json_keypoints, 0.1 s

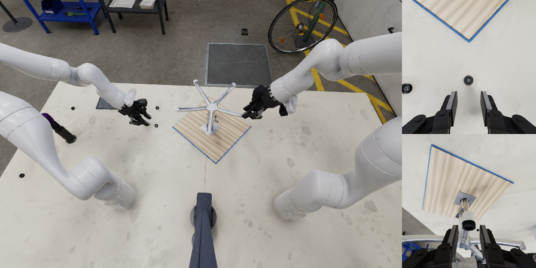R 365 -154 987, 13 48 -87, -97 26 0, 30. L 418 299 819, 0 -50 -87, -100 0 0, 33. Camera -93 4 1570, 51 3 -86, 6 -100 0
{"right": {"points": [349.8, -211.2, 1091.2, 389.4, -160.6, 986.8, 340.8, -147.5, 986.8]}, "left": {"points": [417.8, 358.9, 922.9, 391.3, 298.7, 819.0, 444.5, 298.9, 819.0]}}

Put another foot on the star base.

{"left": {"points": [418.0, 356.3, 921.9, 391.5, 296.2, 818.0, 444.6, 296.3, 818.0]}}
